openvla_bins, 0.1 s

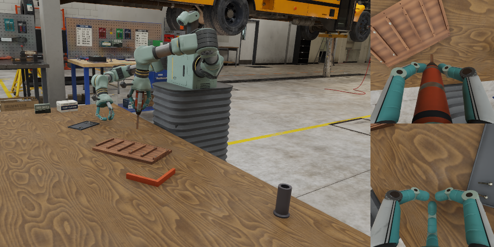R -432 -21 1773, 27 94 -21, -58 33 74, 14, tips 0 -15 133, 13 8 133, -13 7 132. L -213 -74 1448, -15 91 40, -91 -28 30, 25, tips 0 21 145, 18 -10 145, -18 -10 145. Base. Camera 502, 4 -96 -27

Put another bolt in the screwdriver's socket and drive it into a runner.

123 127 128 141 161 127 25 128 128 128 128 128 128 128 128 128 133 133 120 123 132 126 19 128 128 128 128 128 128 128 128 128 128 128 128
